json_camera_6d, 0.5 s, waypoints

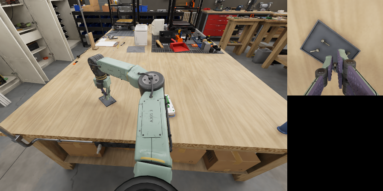R -247 4 776, -1 74 67, 98 13 -14, 8. Base. Camera 567, 0 -75 -66
{"arm": {"position": [-0.247, 0.004, 0.776], "rotation": [0.195, -0.657, 0.729, 0.981, 0.135, -0.141], "gripper": 0.008}, "base": [0.000, 0.000, 0.000]}

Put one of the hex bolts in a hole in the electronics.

{"arm": {"position": [-0.195, -0.076, 0.818], "rotation": [0.289, -0.799, 0.527, 0.954, 0.284, -0.092], "gripper": 0.006}, "base": [0.000, 0.000, 0.000]}
